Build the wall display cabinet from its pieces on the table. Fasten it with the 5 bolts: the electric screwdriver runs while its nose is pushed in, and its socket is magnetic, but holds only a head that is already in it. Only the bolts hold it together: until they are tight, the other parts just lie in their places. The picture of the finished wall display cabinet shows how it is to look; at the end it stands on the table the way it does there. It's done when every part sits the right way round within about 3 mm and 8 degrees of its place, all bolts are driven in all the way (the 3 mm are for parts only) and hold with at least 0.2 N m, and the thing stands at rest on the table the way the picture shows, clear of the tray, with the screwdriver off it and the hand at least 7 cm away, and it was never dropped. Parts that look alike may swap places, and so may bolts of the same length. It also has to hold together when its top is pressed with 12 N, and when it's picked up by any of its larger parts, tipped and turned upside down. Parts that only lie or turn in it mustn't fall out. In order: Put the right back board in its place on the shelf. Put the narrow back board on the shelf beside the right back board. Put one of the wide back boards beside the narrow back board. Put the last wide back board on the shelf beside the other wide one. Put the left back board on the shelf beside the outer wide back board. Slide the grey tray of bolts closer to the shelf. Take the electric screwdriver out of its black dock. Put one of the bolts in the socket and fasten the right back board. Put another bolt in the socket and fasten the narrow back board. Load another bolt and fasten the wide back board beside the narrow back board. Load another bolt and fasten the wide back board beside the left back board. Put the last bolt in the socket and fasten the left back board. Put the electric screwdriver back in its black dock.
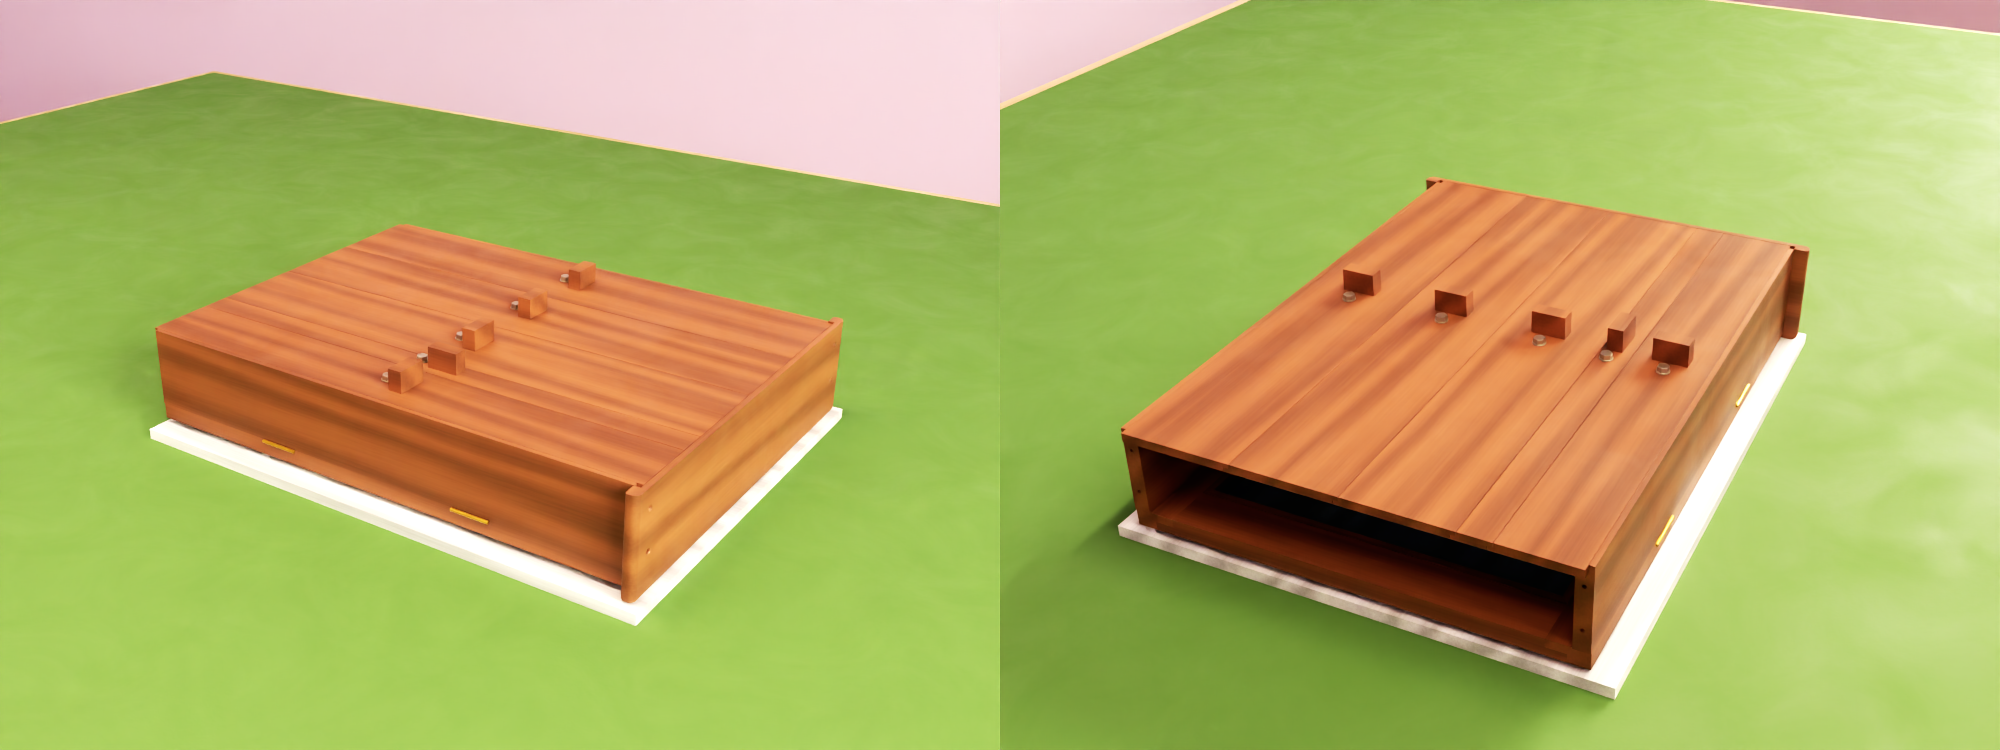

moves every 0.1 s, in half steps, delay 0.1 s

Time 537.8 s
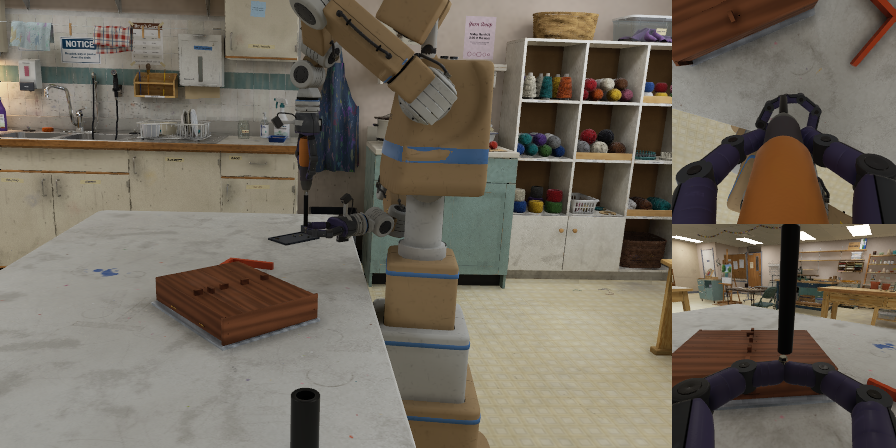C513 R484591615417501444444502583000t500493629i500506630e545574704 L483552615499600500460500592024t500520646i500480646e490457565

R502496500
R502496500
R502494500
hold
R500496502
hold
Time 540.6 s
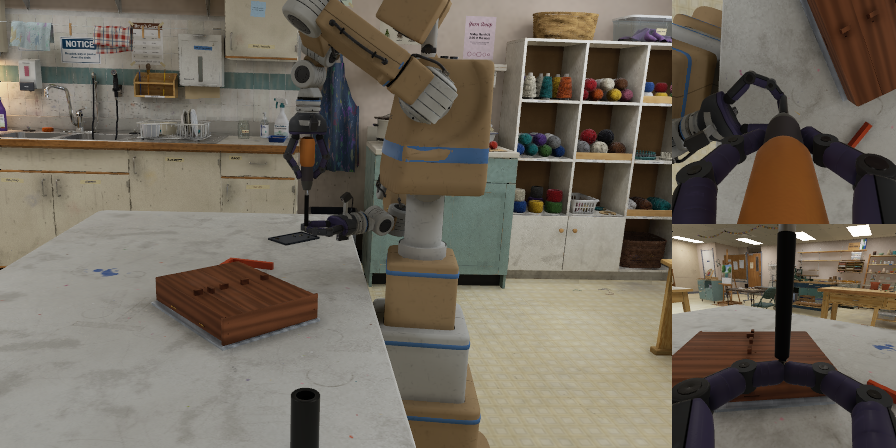C513 R484590615417501444444502583000t500493629i500506630e545574704 L481552614500600499406500465024t500520646i500480646e487461563

L502496502500418498500e496508501
L504496501500434500500
L506496499500494502500
L502496500500554500500
L502496500500582500500
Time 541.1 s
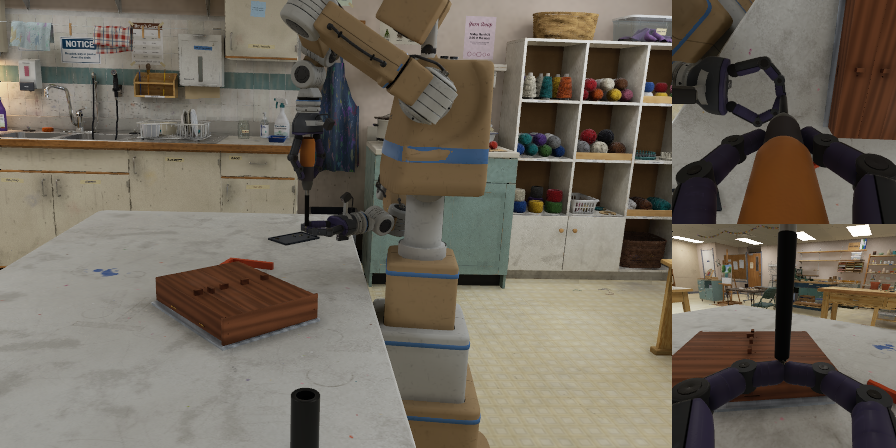C513 R484590615417501444444502583000t500493629i500506630e545574704 L482552614501600499427500432024t500520646i500480646e486463563

L502498500500578500500
L502498500500548500500
L502498500500518500500
Rt500502499i500496498
Rt500503498i500496498
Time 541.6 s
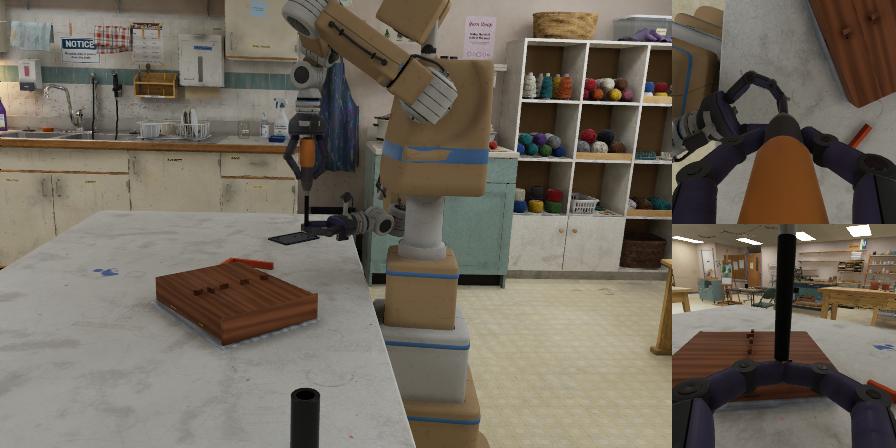C513 R484590615417501444444502583000t500494629i500505629e545574704 L481552614501600498404501471024t500520646i500480646e486462564

Ri500495498
Rt500504498i500494497
Rt500504498
hold
Ri500493496
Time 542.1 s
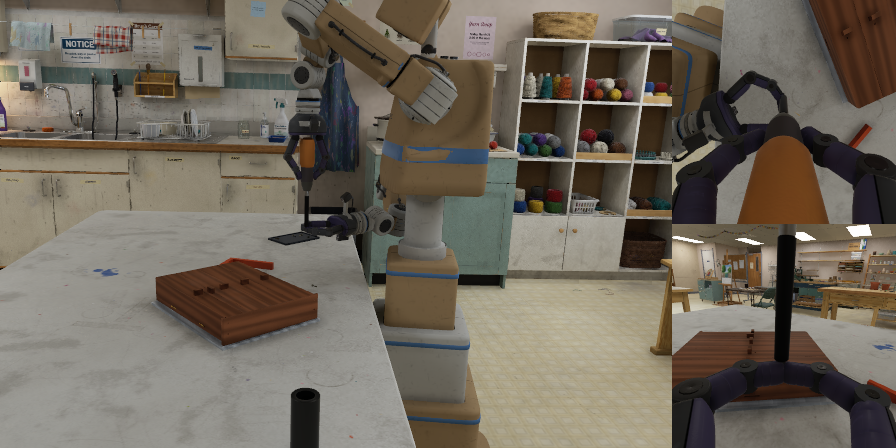C513 R484590615417501444444502583000t500494629i500504630e545574704 L481552614501600499404501470024t500520646i500480646e486462564

hold
Rt500503498i500495497
Rt500503499i500496498
Rt500502499
Ri500497498
Ri500497498
R502500500i500497499
R502504500
R502506500t500501499
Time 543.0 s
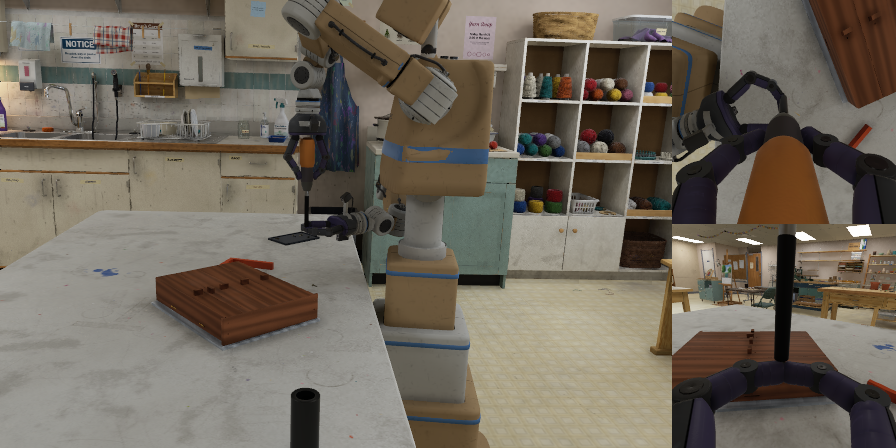C513 R484590615417501444444502583000t500494629i500504630e545574704 L481552614501600499405501470024t500520646i500480646e486462564

R502508500i500498499
R502512500
R502514502
R502514502
R502510500
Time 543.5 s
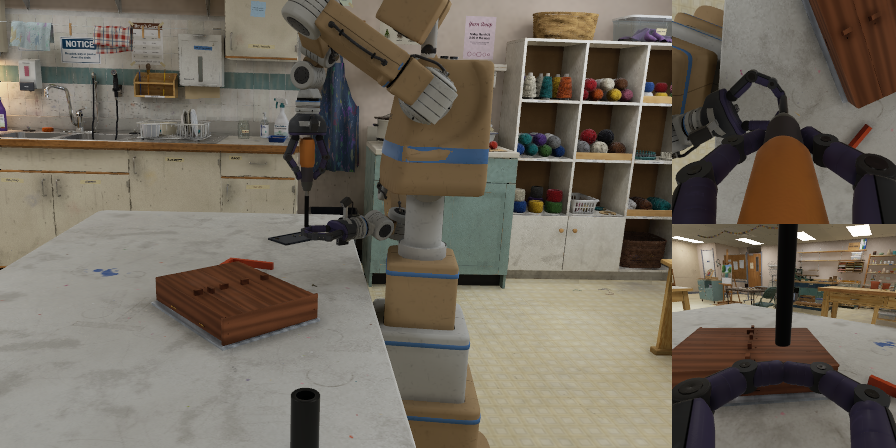C513 R484593615417500444444502583000t500494630i500504630e546574703 L481552614501600499404501470024t500520646i500480646e486462564

hold
hold
hold
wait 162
R511498506 L502494500
R520498513 L502492500
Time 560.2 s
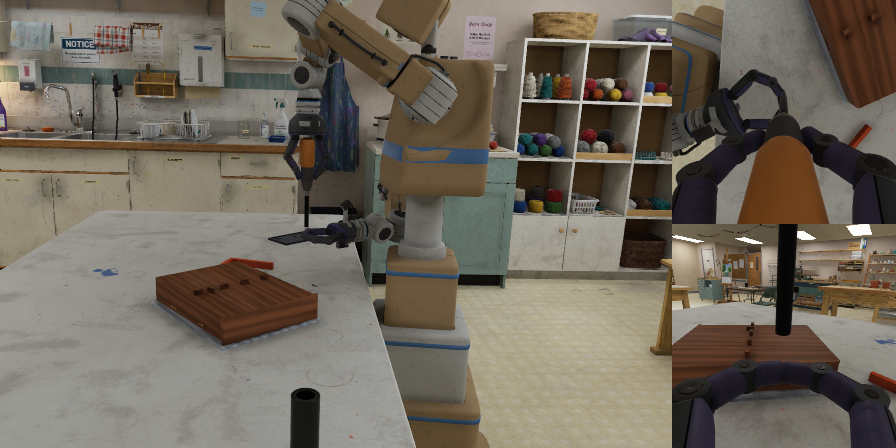C513 R484595615417501444444502583000t500494630i500504630e547575703 L481552614501600499404501470024t500520646i500480646e486462564

R534498523502498500500 L502490500
R543496528502494498500 L502488500
R541498528505486493500 L502486500
R530498524510478488500 L500488498
R519496519516470483500 L491492493
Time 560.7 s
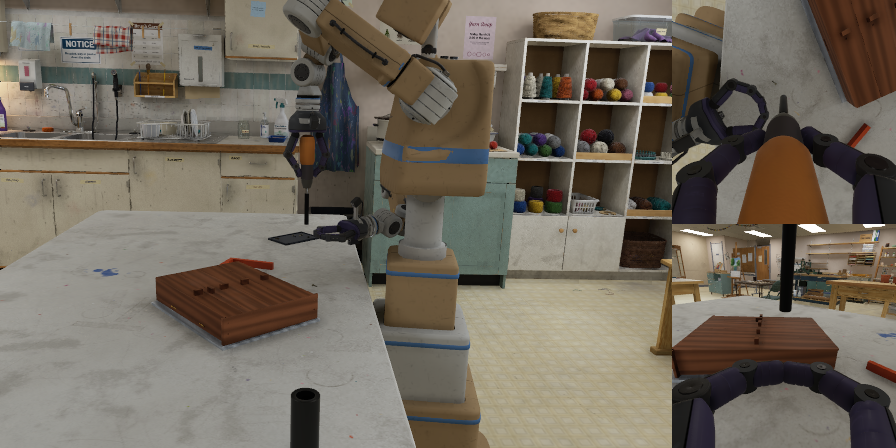C513 R493595621422506438438502579000t500494630i500504630e549574712 L481551614501600499404501470024t500520646i500480646e487461563

R513494516521462481500 L483494484
R504494512525456480500 L474498474e501498480
R500494510527454480500 L464502463
R494496511529454481500t500501499i500499499 L455508456
R490496512532454483500t500499500i500502500 L448512451
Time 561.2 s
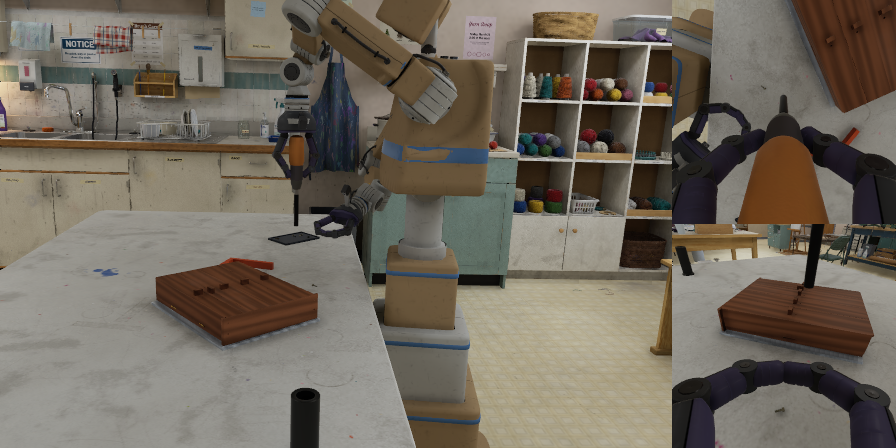C513 R495594625451532419415501552000t500494630i500504630e532562732 L474551608501600499404501470024t500520646i500480646e487461559

R490494512532454485500t500497500i500505500 L444510450
R492494513535454489500t500496501i500505501e394394498 L441506448
R492496513537454490500 L441504446
R492496511537456492500t500499500 L443504444
R492494511538456494500 L459502458
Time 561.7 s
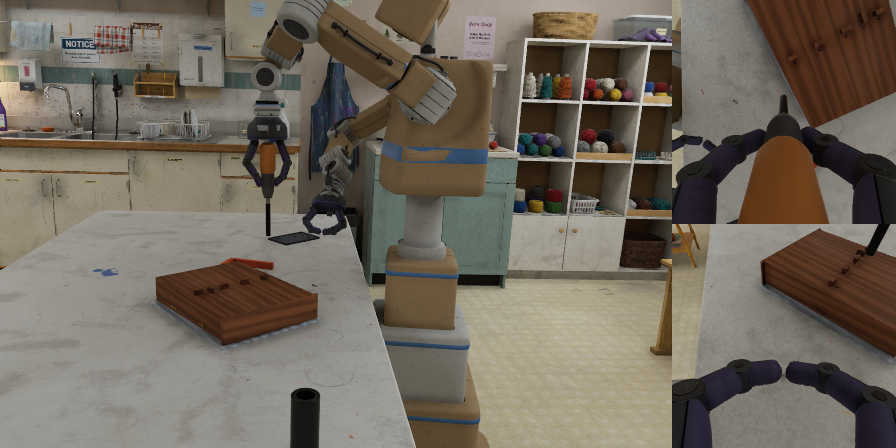C513 R492594629487560421401500515003t500490630i500509631e507538736 L458555595502600499404501470024t500520646i500480646e485465551

R492494511538454498500t500498500i500502500 L483498482
R492492511537454502500t500498500 L498494498
R492492511537456504500 L502494502
R492494511535456507500 L504496501500500502500
R494494511536456511500e470430410 L504496499
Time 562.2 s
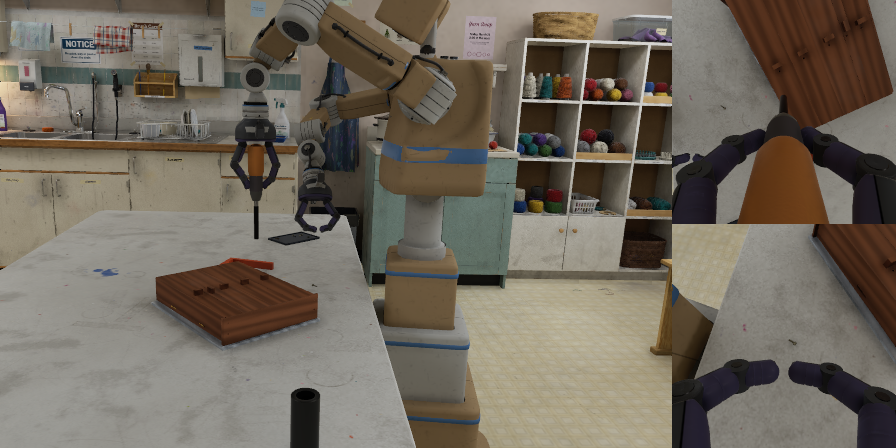C513 R489593633512580441402499479006t500488630i500511631e492518721 L453555591501600499404501470024t500520646i500480646e485466548

R496494511534456513500
R495492509531456515500
R495494509531454519500
R497496509530456522500t500498500i500502500
R500496510523456521500
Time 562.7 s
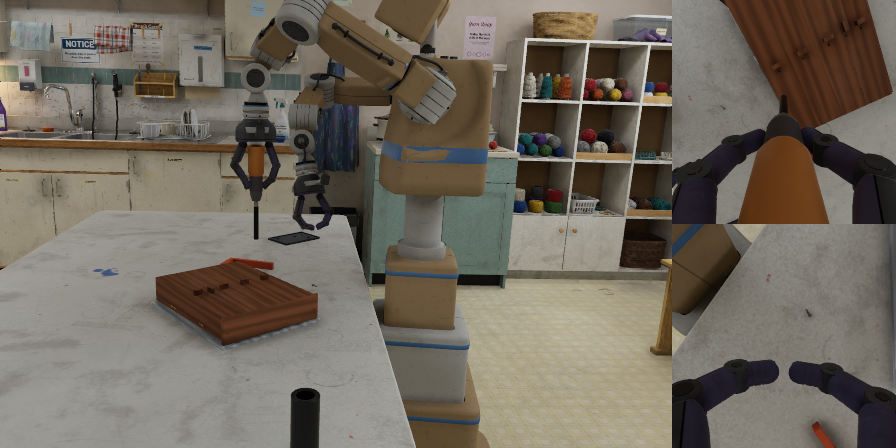C513 R486591635517596477421500439007t500488630i500511631e487503699 L453555590500600499404500470024t500520646i500480646e485466548

R500496512519452521500i500502500e511462438
R498496514515450518500t500498500i500503500
R498498516510450513500i500502500
R498498516505448507500
R498498516503444504500
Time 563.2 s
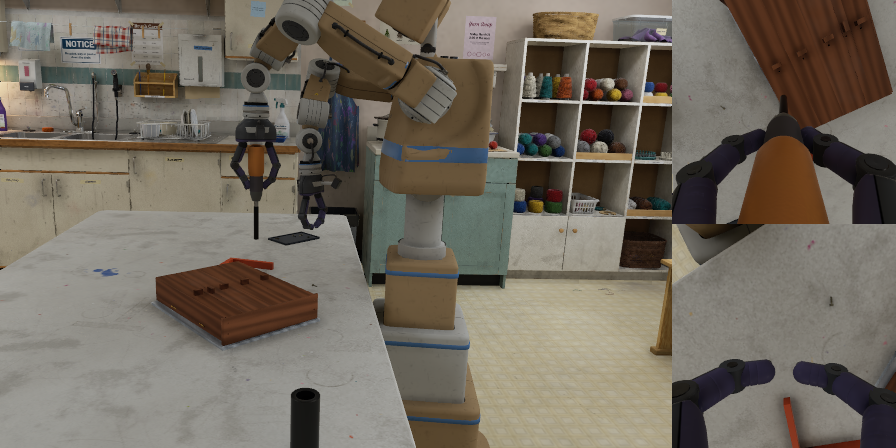C513 R485591638508600496456500410013t500485630i500515631e489494685 L453555590500600499404500470024t500520646i500480646e485466548

R497498517500446502500
R497498517500444502500
R497498517500444502500e502496498
R498498514500444500500
R498498514500444500500e500502502
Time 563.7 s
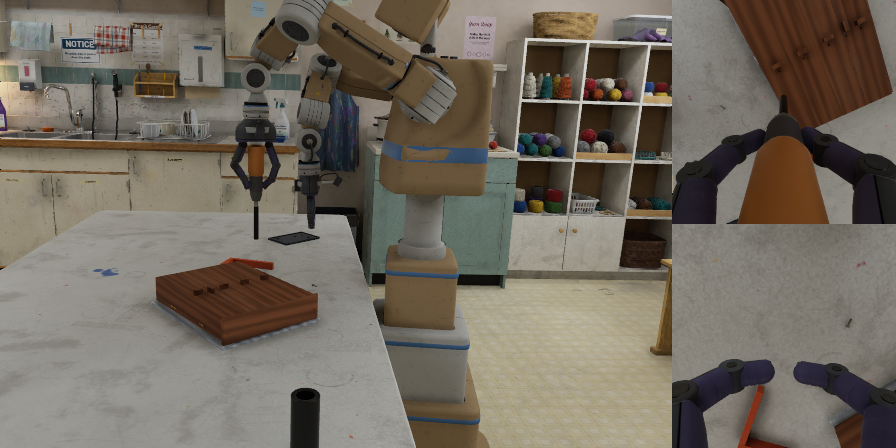C513 R483591641507600501505500400013t500485630i500515631e490491684 L453555590500600499404500470024t500520646i500480646e485466548

R496498515500444500500 Le501498508
R497498517500444500500e498502502
R497496517500444500500e497506507
R497498517500446500500 L504496501
R496500515500446500500e498502502
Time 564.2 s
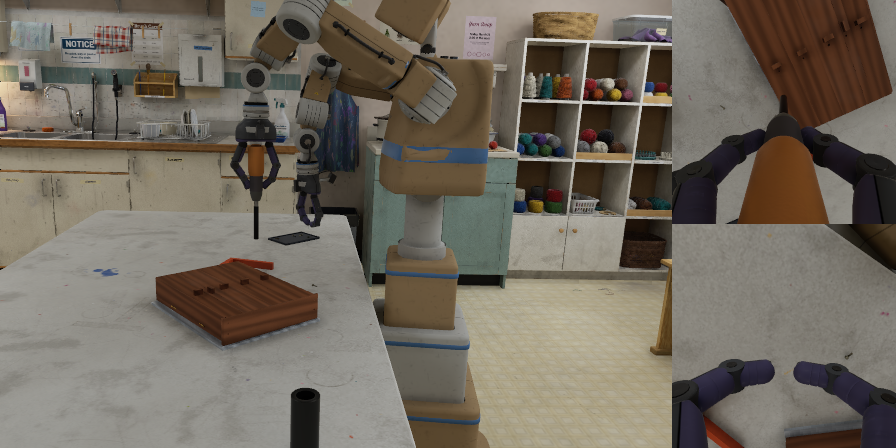C513 R482591644506600504554500416013t500485630i500515631e490491685 L453555590500600499404500470024t500520646i500480646e485465548

R496498515500444500500e497504507
R498498516500444500500
R498498516500444502500
R498496514500446502500e499500506
R500496514500444500500
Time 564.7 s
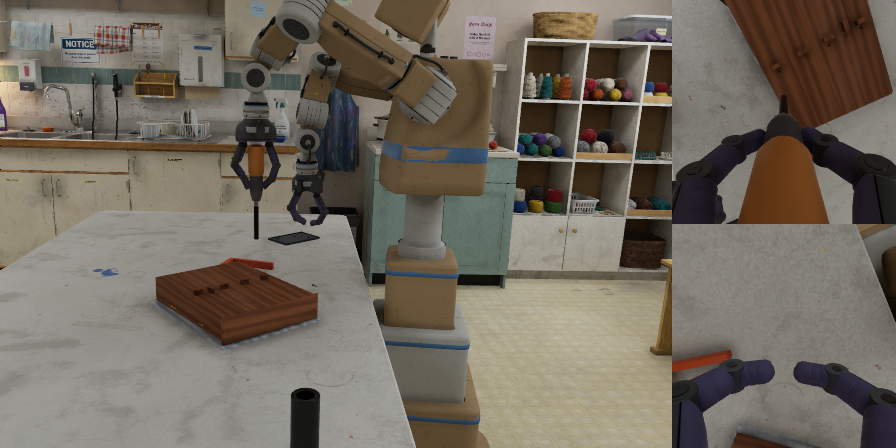C513 R481591647503600506588501453013t500485630i500515631e490490686 L453555590500600499404500470024t500520646i500480646e485465548

R500496514500444500500
R498496514500444500500
R500498516500444500500
R498498516500444500500
R496496515500444500500e498500514
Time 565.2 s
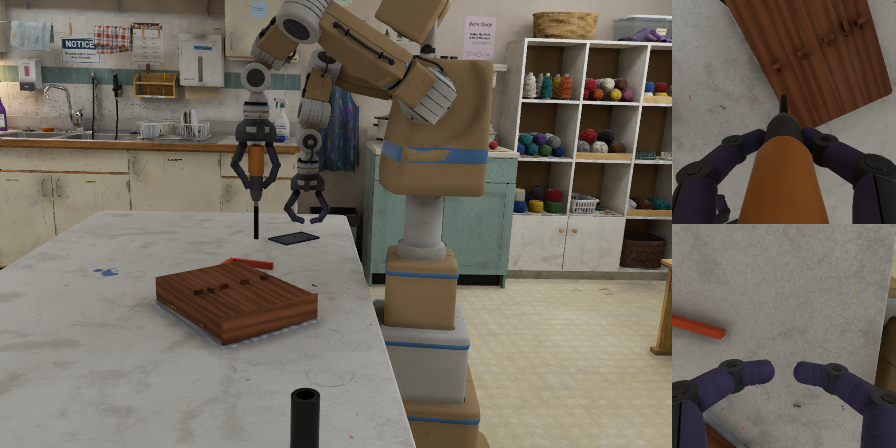C513 R481591650500600507600500502013t500485630i500515631e490488688 L453555590500600499404500470024t500520646i500480646e486465548

R498496514500444500500
R498498514500444500500
R498498514500444500500
R497498517500444500500
R498496516498444500500
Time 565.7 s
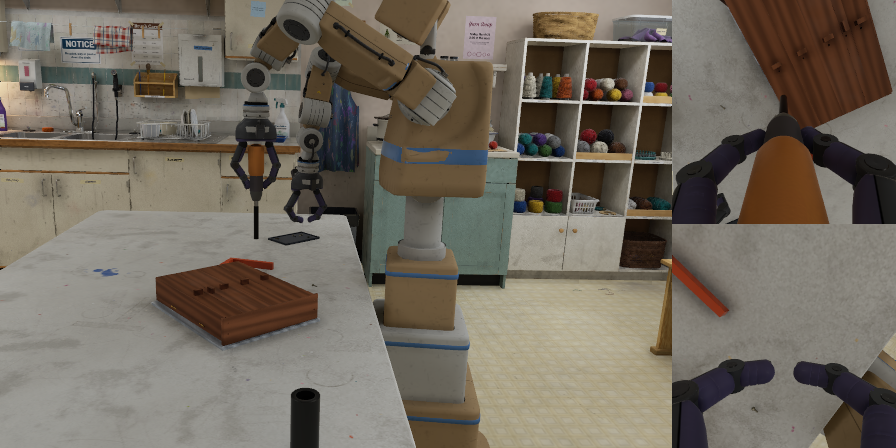C513 R481591654497600506586500552013t500485630i500515631e490486690 L453555590500600499404500470024t500520646i500480646e486465548

R497496517498446500500e499494518
R496496515500444502500e495504523
R496498515500444500500
R497498517500444500500
R498498516500444500500
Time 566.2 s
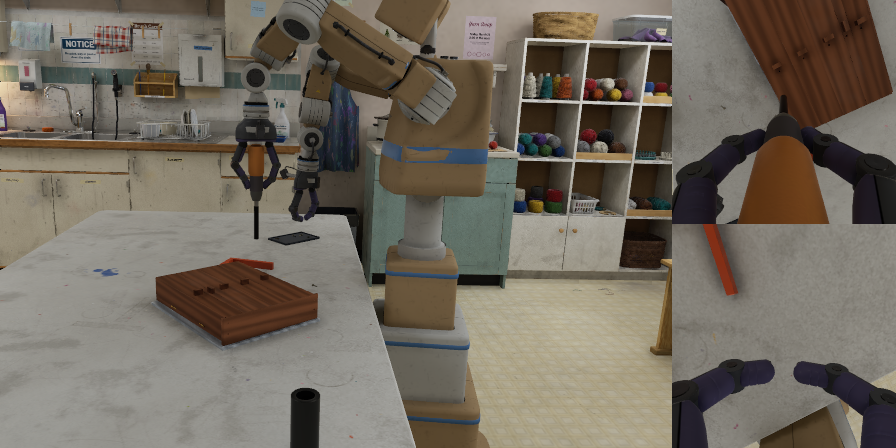C513 R480590658494600504554500584013t500485630i500515631e490485695 L453555590500600499404500470024t500520646i500480646e486465548

R498498514500452500500
R500498510500464500500
R501498508500478500500e498506512
hold
hold
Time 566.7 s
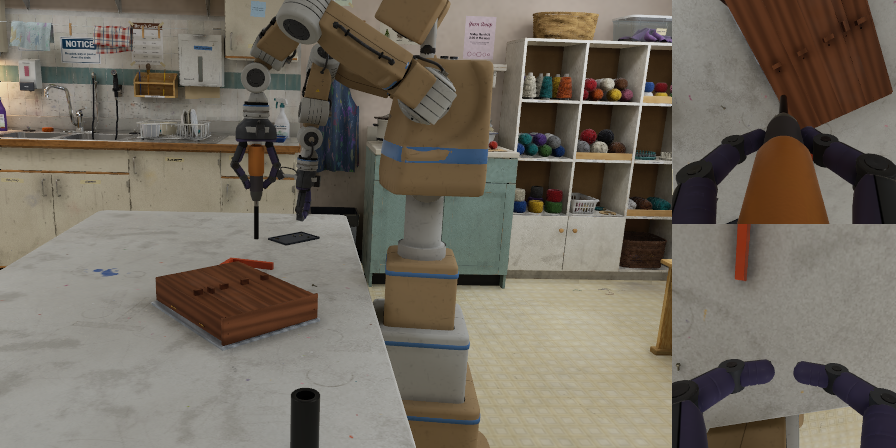C513 R480591662494600502518500598013t500485630i500515631e490483698 L453555590500600499404500470024t500520646i500480646e486465548

hold
hold
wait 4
B499504498
B497512494
B494523489
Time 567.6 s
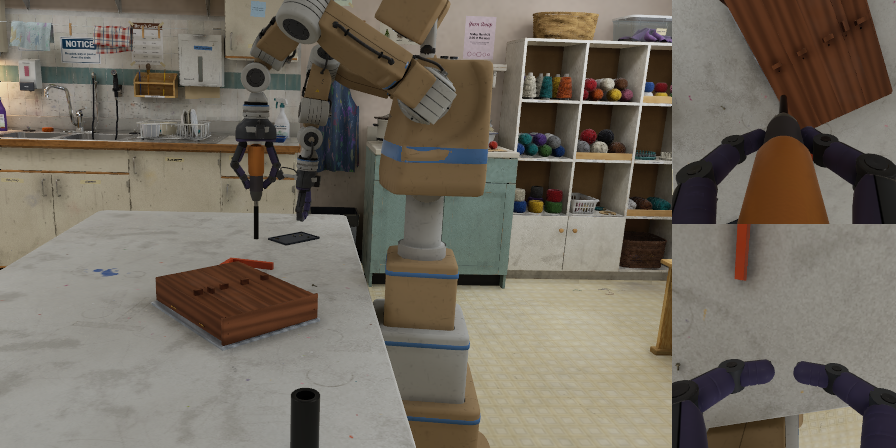C513 R480591662494600501518500598013t500485630i500515631e490484698 L453555590500600499404500471024t500520646i500480646e486465548

B491533484
B489542479
B487550475
B486553473
B485557472
